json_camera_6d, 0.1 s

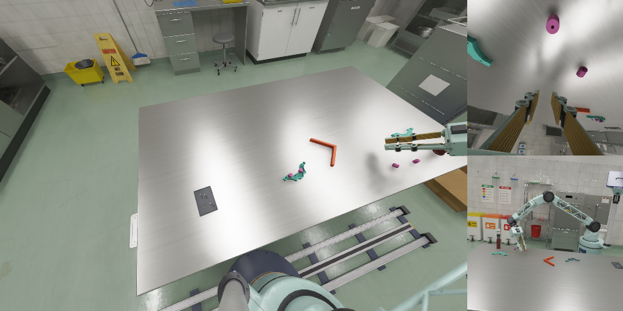R 780 -58 768, -64 4 77, -52 71 -48, 36. Base. Head 38 56. Camera 666, 0 -56 -83
{"arm": {"position": [0.780, -0.058, 0.768], "rotation": [0.560, 0.706, 0.434, -0.523, 0.707, -0.476], "gripper": 0.036}, "base": [0.000, 0.000, 0.000], "head": [0.666, 0.974]}

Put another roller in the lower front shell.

{"arm": {"position": [0.791, -0.062, 0.753], "rotation": [0.583, 0.706, 0.403, -0.524, 0.705, -0.478], "gripper": 0.036}, "base": [0.000, 0.000, 0.000], "head": [0.666, 0.974]}
